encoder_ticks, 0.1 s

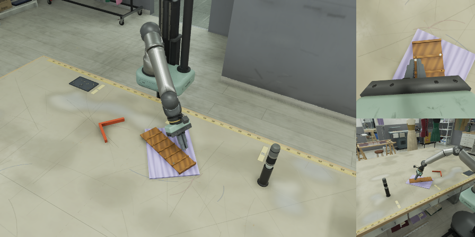R joints -25 48 20 77 2 32 -33, 575 477 66, 17 46 -87, 92 -38 -2, 6. Torso joints 405. Base. Camera 1449 851 1030, -69 -33 -65, -47 88 5
1766,2596,2278,2926,2073,2408,1670,6,405,0,0,2048

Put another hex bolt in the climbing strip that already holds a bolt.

1753,2629,2274,2901,2068,2394,1672,0,406,0,0,2048
